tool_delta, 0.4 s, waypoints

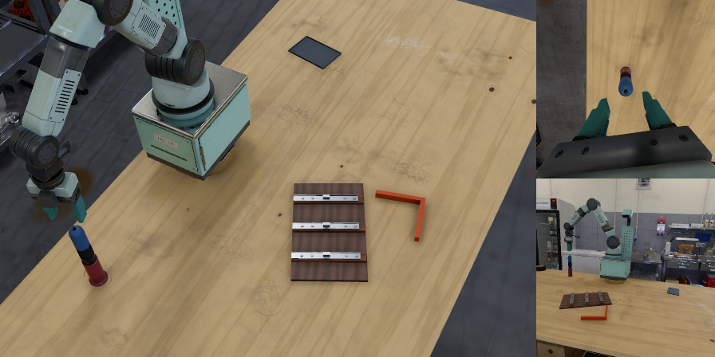R -524 1190 913, 0 100 0, 98 0 -18, 58. Camera 1465, -5 77 64, 100 6 0

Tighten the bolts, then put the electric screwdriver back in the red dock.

done
